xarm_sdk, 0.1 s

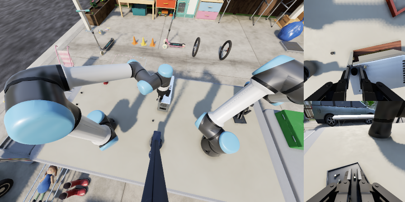R 343 -666 33, -86 19 -46, 22 98 0, 12. L 295 14 194, 0 1 -100, 96 -26 0, 22. Camera -95 12 846, 48 9 -87, 18 -98 0
right.set_servo_cartesian([343.3, -666.4, 32.6, -179.7, -62.4, 167.1])
right.set_gripper_position(121)
left.set_servo_cartesian([294.8, 13.6, 194.0, -179.8, -0.5, 74.8])
left.set_gripper_position(222)

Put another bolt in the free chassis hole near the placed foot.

right.set_servo_cartesian([344.2, -665.7, 29.3, -179.6, -62.3, 167.7])
right.set_gripper_position(126)
left.set_servo_cartesian([294.8, 13.7, 193.9, -179.8, -0.4, 74.8])
